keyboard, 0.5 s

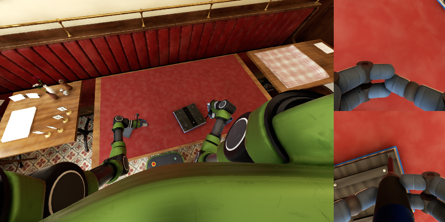R 342 807 379, 1 100 -1, 23 -1 -97, 19, tips 0 -18 128, 12 19 130, -12 18 129. L -182 914 344, 51 76 40, 83 -31 -46, 0, tips 0 4 129, 12 -3 130, -12 -4 131. Base. Camera 1737, 0 90 44, 100 0 0

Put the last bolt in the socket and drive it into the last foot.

R> f6 x15
